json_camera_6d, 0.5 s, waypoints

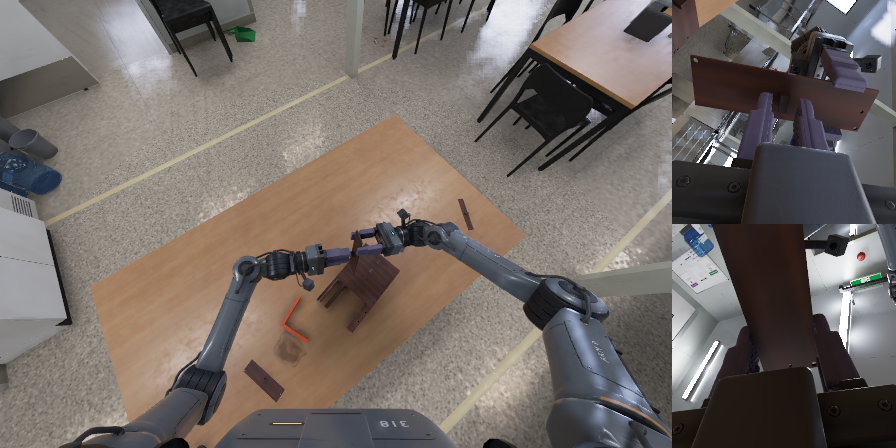R 65 58 670, -97 13 -23, 25 72 -65, 49. L 30 99 701, 97 -12 23, 9 -69 -72, 22. Base. Head 0 68. Camera 1034, 0 -38 -93
{"right": {"position": [0.065, 0.058, 0.670], "rotation": [-0.082, 0.686, 0.723, 0.248, 0.716, -0.652], "gripper": 0.049}, "left": {"position": [0.030, 0.099, 0.701], "rotation": [-0.246, -0.716, 0.653, 0.089, -0.688, -0.720], "gripper": 0.022}, "base": [0.000, 0.000, 0.000], "head": [0.001, 1.186]}

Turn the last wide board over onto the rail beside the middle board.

{"right": {"position": [0.065, 0.058, 0.670], "rotation": [-0.082, 0.686, 0.723, 0.248, 0.716, -0.652], "gripper": 0.039}, "left": {"position": [0.046, 0.097, 0.705], "rotation": [-0.247, -0.715, 0.654, 0.089, -0.688, -0.720], "gripper": 0.022}, "base": [0.000, 0.000, 0.000], "head": [0.001, 1.186]}
